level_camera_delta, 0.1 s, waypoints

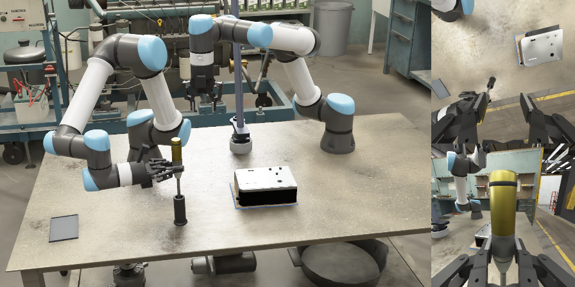R -153 828 1587, 95 1 31, 31 0 -95, 33. L -58 658 1694, 0 100 0, 99 0 -13, 58. Camera 1045, -1 43 90, 100 3 0

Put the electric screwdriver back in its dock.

R500523499500500500490 L500501500501501500500
